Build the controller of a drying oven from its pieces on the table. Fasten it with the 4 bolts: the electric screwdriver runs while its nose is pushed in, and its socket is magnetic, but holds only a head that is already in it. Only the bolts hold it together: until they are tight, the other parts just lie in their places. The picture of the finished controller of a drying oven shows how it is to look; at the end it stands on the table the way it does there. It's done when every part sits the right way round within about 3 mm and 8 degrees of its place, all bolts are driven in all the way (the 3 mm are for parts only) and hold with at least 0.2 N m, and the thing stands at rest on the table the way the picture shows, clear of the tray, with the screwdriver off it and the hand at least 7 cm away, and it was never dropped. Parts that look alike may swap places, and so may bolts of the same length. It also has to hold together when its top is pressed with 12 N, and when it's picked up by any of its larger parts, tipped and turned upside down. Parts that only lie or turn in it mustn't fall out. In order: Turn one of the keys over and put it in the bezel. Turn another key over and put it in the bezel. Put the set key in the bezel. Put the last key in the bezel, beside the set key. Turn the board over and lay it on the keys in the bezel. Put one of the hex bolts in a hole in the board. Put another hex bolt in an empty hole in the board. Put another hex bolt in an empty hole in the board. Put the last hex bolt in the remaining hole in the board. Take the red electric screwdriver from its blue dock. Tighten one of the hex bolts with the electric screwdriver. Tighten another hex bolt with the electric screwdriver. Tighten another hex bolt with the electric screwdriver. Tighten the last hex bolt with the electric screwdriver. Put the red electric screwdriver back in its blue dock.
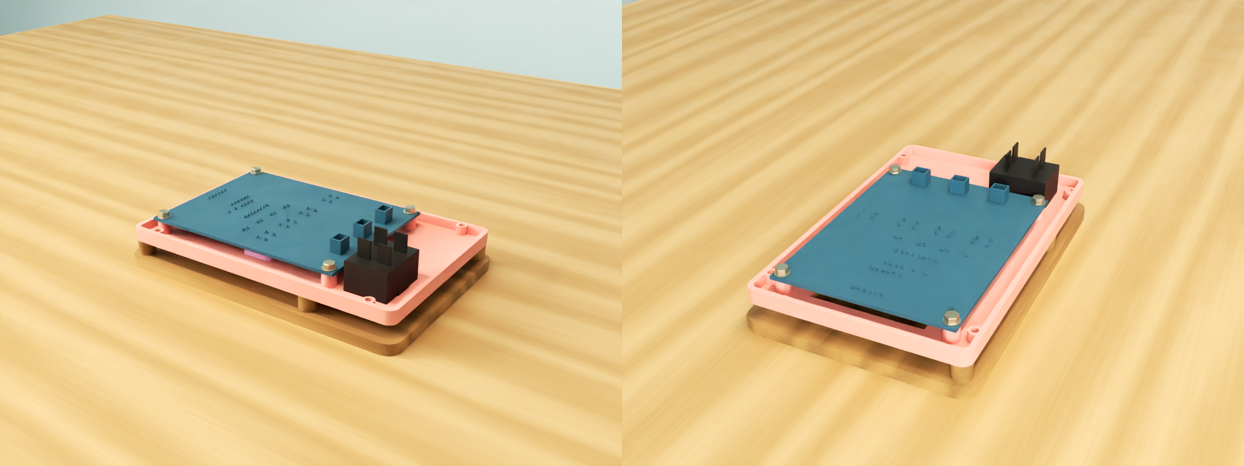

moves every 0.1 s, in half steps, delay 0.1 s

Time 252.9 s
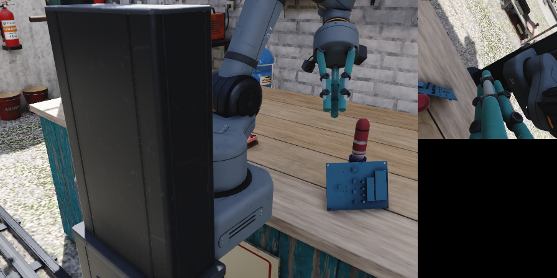C523 R567564430485563424477423441018e538493452

R506584545483478508500
R508586545486480506500e513574578
R508586542489482506500
R508586537490484504500
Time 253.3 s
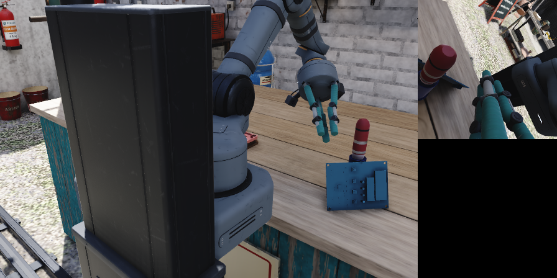C523 R568580439494550413491413451018e542508471

R513586530493486504500
R513580518494490503500
R510568507496492504500
R508550494500494503500
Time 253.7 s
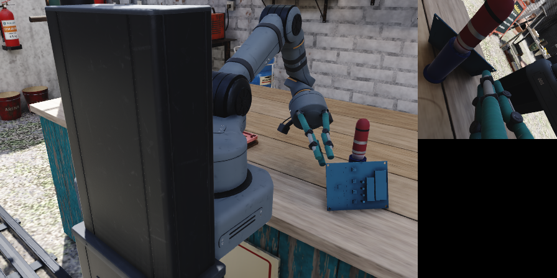C523 R570601446503540408499408460018e545526484

R506532483501498501500
R504516482
R503508486
hold
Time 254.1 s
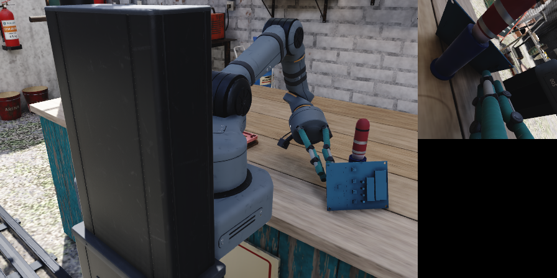C523 R571609444505538408502408462018e548532485

hold
hold
hold
hold
hold
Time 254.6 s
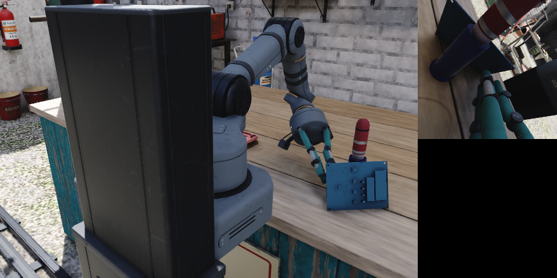C523 R571610443505539408502408461018e548532485

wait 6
R500502497
R500504492
R501504484
R501506482500502500500
R500508480
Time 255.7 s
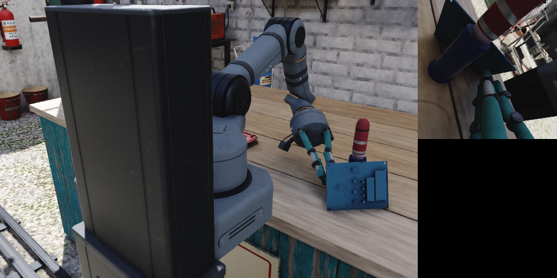C523 R571610442505539408502408461018e548532484

R499508482
R500508486
R501506487
R501504490499500501500
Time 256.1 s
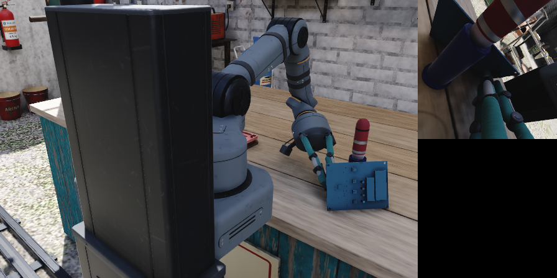C523 R571612437504539408502408461018e550532483

R500504494
R500502497
hold
R500500500
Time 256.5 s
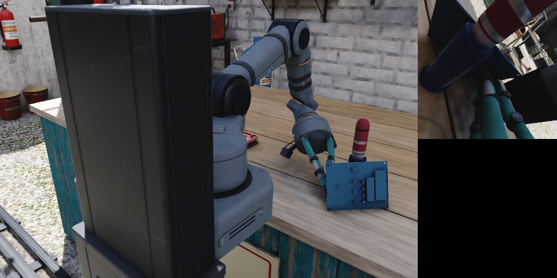C523 R571613436504539408502408462018e551532483

R500500500500500500482
hold
R500500500
hold
hold
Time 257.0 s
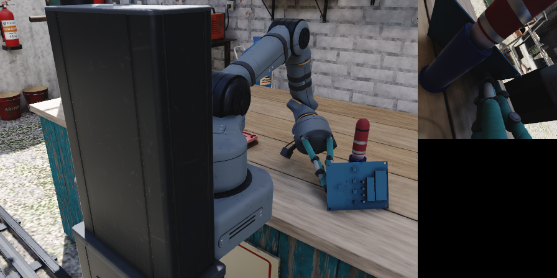C523 R571613436504539408502408462011e551532483

hold
hold
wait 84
R500500500
R500496497
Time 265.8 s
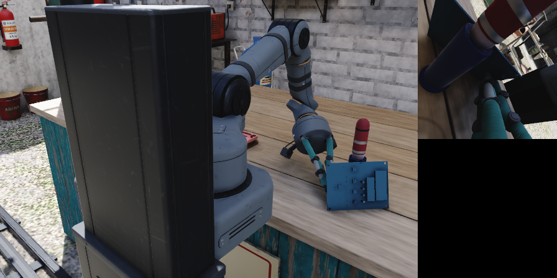C523 R571613436504538408502408462010e551532483

R500488494
R500480492
R497474489
R493470484
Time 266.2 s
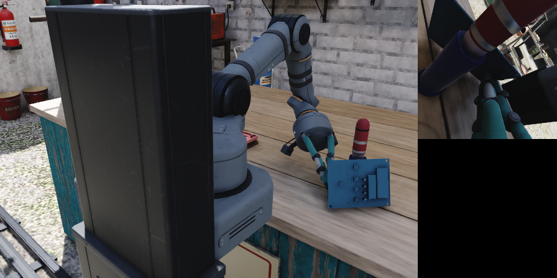C523 R571610434504539408502408461010e550530481

R486464480
R475460477
R463458477500500500500
R452456480501500501500
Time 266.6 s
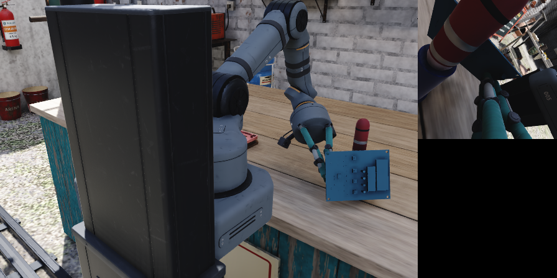C523 R568603430504539408502408461010e547521478

R442458487506502506500
R434464496513502510500
R428470507520500514500
R419474518525500520500e422436453
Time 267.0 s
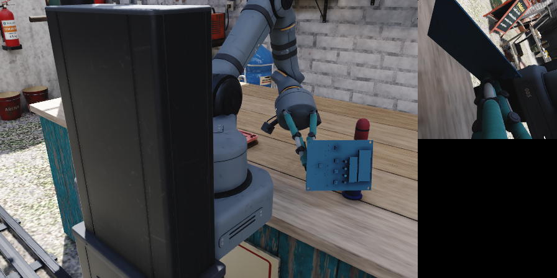C523 R554593428502547412507412453010e537508473

R415476531532498524500
R412476542538498527500
R414478552541496527500
R418484556542496528500
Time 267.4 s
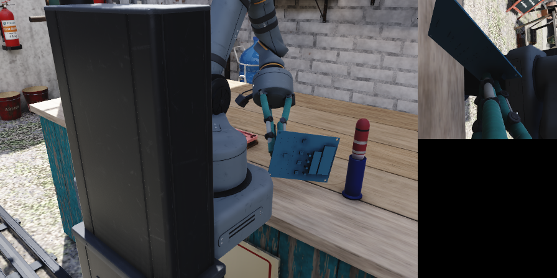C523 R536588435494568427523430433010e519494460

R424488562547494530500
R431488569549492530500
R435492576551492528500
R439500583552490527500
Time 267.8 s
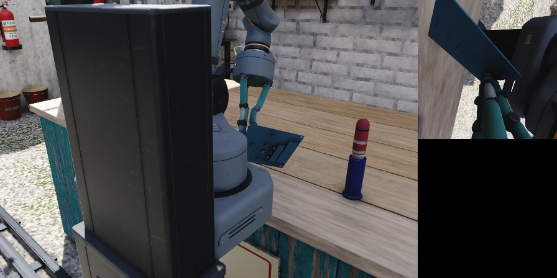C523 R519585449482587454539463416010e506486446

R443504593554490526500
R447506595555490524500
R457508596557490523500
R469508596557490520500
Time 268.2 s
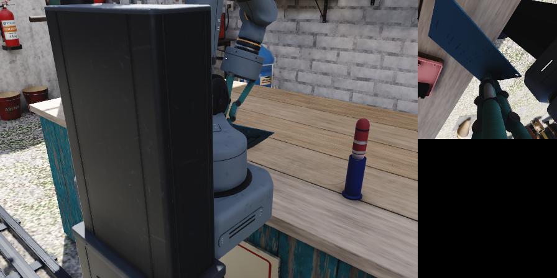C523 R508586466469594484549501413010e501485438

R479512598555490516500
R486518599554492514500
R494522599552492513500
R504522598549494510500
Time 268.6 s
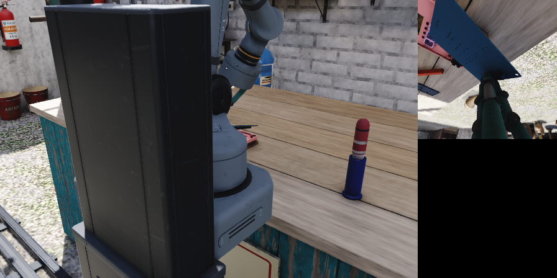C523 R502590489456587521553545428010e505485440

R511526591544496507500
R515532581537498506500
R514538562528498503500
R511542540518500501500e540540543
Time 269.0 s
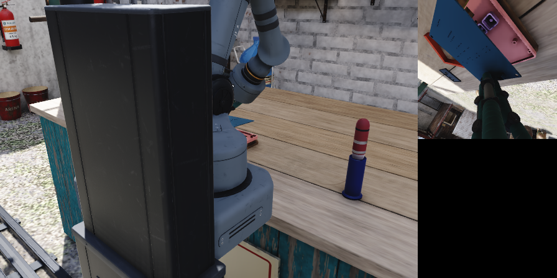C523 R503596508449575543552566447010e518490452

R504544518511500500500
R500542506
R500536500
R499522499
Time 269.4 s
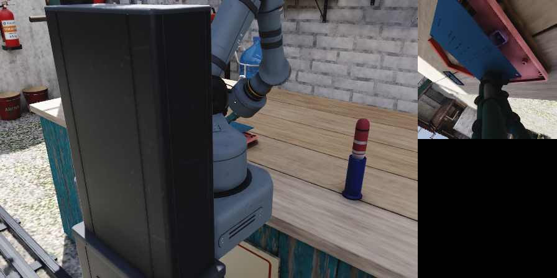C523 R504605511448571548552570452010e525498460

R497510500
hold
R500502500
hold
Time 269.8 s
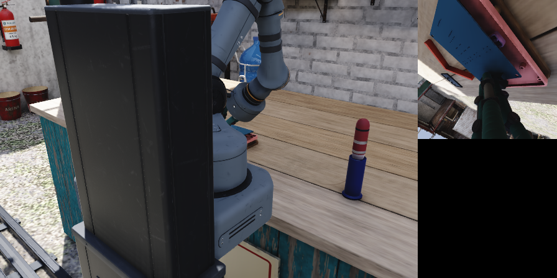C523 R504608511449571548552570452010e526500461

hold
hold
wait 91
R501504499501502499500
R500508497
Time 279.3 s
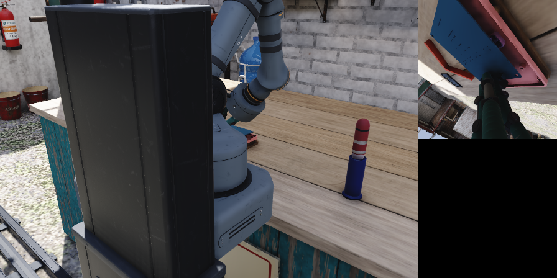C523 R504608511449571548552570452010e526500461

R499512496501500496500
R499512496501500496500
R499508496
R497504497
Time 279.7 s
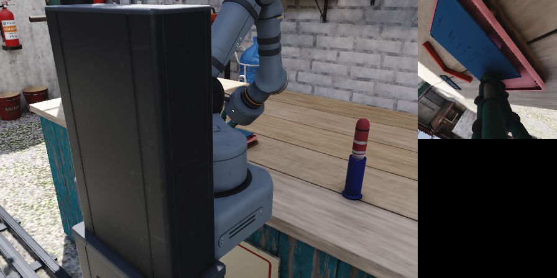C523 R504610511451572549553570452010e526501462

R499502499501500499500
R500502500
hold
R501500501
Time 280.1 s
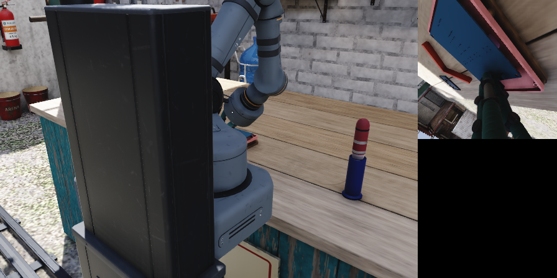C523 R503611510451572550554570453010e526501462

hold
R501500501
hold
R501502501
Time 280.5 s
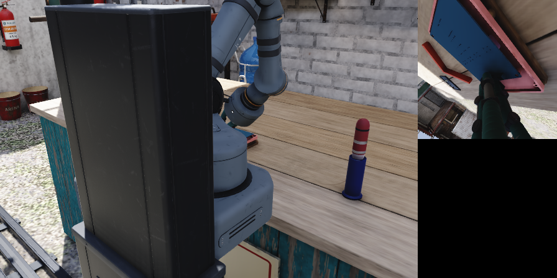C523 R504611511451572550554570452010e527501462

hold
hold
R501500499
hold
R500502500
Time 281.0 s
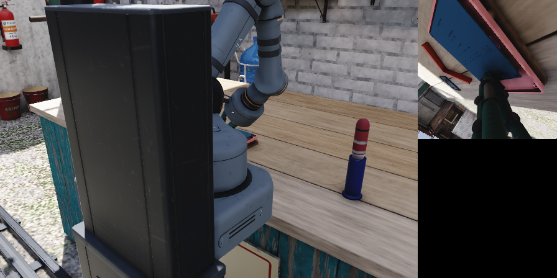C523 R504611511451572549554570452010e527502462

R499502499
hold
hold
hold
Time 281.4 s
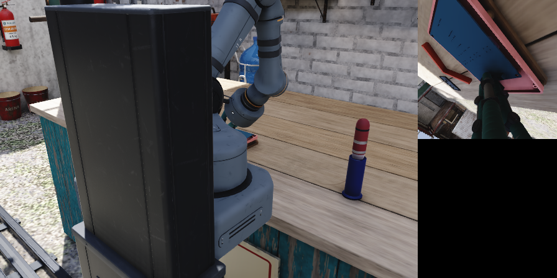C523 R504611510451572550554570453010e527502462

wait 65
R500500500
hold
R499500501
hold
R499502501
hold
hold
hold
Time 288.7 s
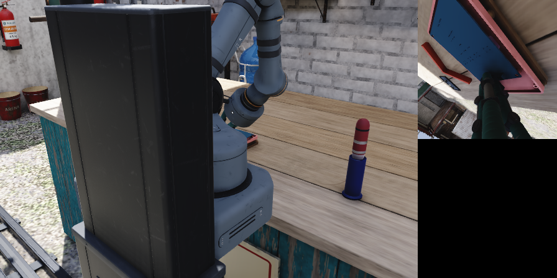C523 R504611511451572550554570452010e527502462

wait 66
R500502500500500500514
R500502500500500500508
hold
hold
hold
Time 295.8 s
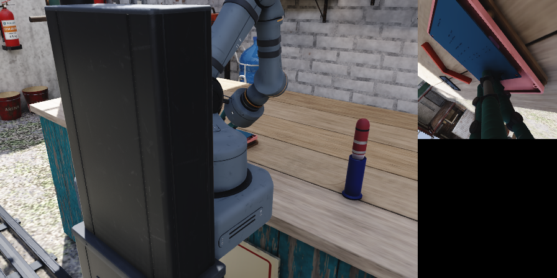C523 R504611510451572550554570453018e527502462

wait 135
R500498500
R501496499
R504488499
R506480497
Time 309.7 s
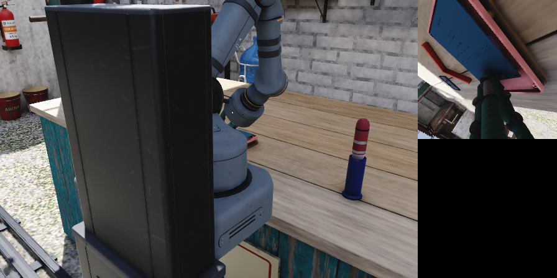C523 R504611510451572550554570453018e527502462

R504466496
R504454496e469470469
R504450496
R503452497500500500500
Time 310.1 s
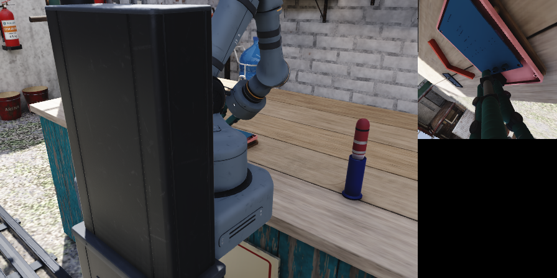C523 R505604510451572550554570452018e523497457

R503462500
R499474501
R496484501
hold
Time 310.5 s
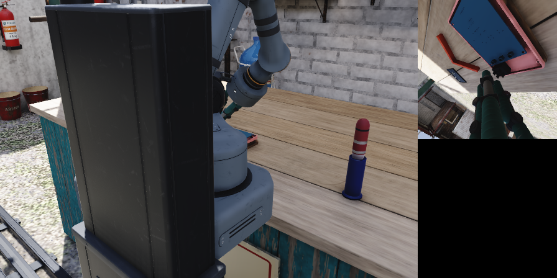C523 R505595509452572550554569452018e518492452

R500500500500500500500
hold
hold
B500502500
B500508500
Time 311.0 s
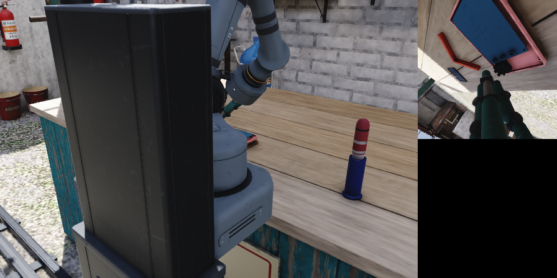C523 R505595509452572550554569452018e517491451

B500517500
B500526500
B500534500
B500542500
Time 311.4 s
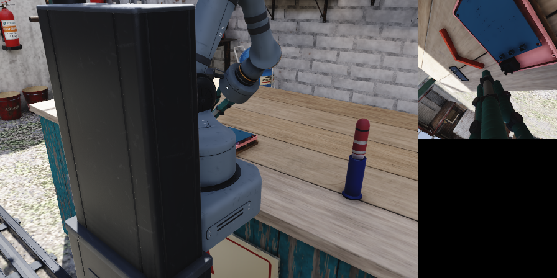C523 R500595514452572550554569452018e512491456

B500548501
B500553501
B500558500
B500563500
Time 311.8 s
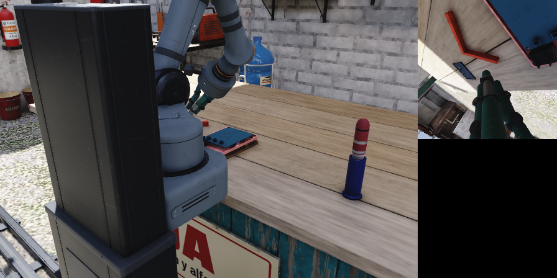C523 R482595529451572550554569452018e497491470

B499566500
B499568500
B501570501
B501569501
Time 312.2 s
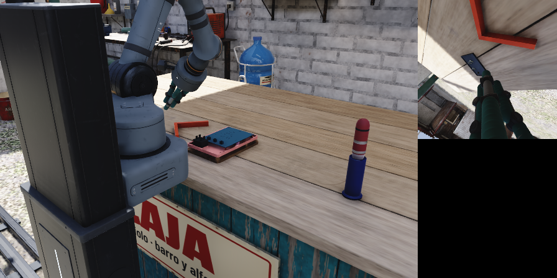C523 R460594549452572550554569452018e475491489

B499569500
B499566500
B501564500
B501560501
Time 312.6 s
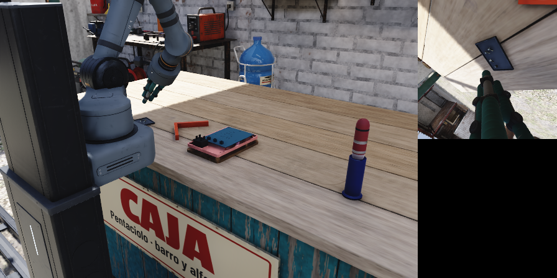C523 R438594569452572550554569452018e453491509

B499556501
R500498497 B500549500
B501542500
B500535500
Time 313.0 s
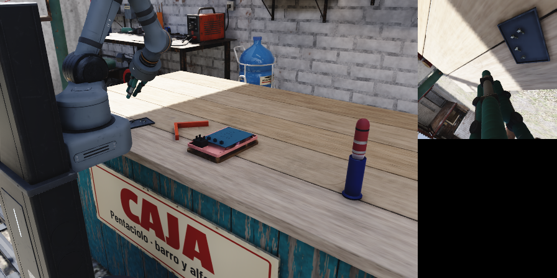C523 R420595585452572550554569452018e435491526

B500528500
B500519500
B500511500
hold
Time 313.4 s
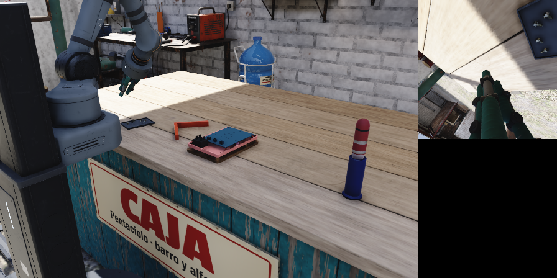C523 R412595592452572549554569452018e425491534

hold
hold
hold
hold
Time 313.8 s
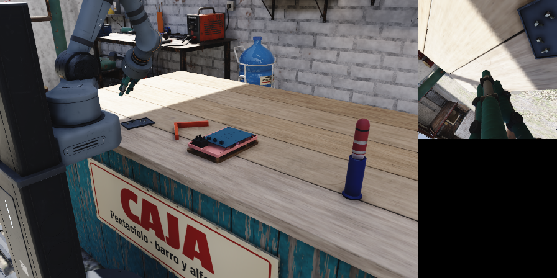C523 R413595592451572550554569452018e425491535

hold
hold
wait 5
R500500500499500501503
R501502499492502503500
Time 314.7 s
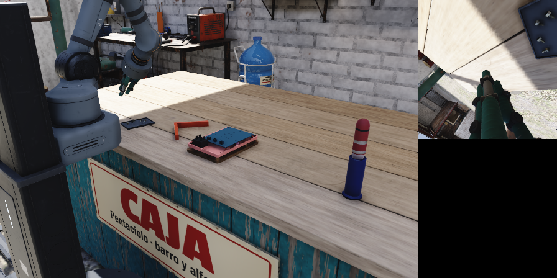C523 R412595593451572549554569452018e425491535

R504502496482504507500
R508504494470506513496
R513508493460508514500
R514512492450510515500
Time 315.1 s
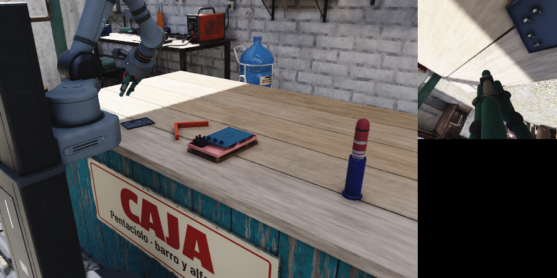C523 R414595591448576538548563439017e426492537

R513512490445516515500
R514514489443520511500
R513516487445522504500
R514516486446526497500
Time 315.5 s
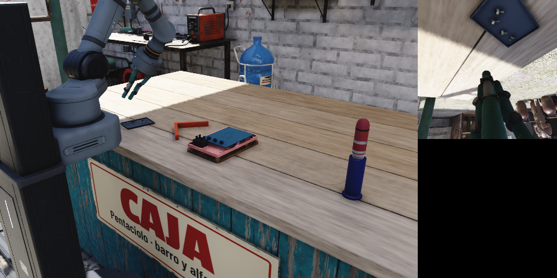C523 R417598589443582512534536413017e432496546

R514516486451530490500
R513514482458532483500
R511512480465534476500
R511514483473538470500
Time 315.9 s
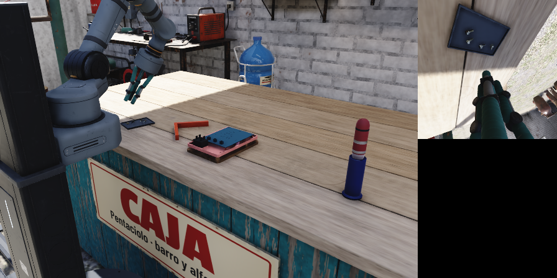C523 R420601585452587494513500401017e432499552

R511514483480538466500
R510512482487538459500
R510512482494538458500
R509514483501536459500
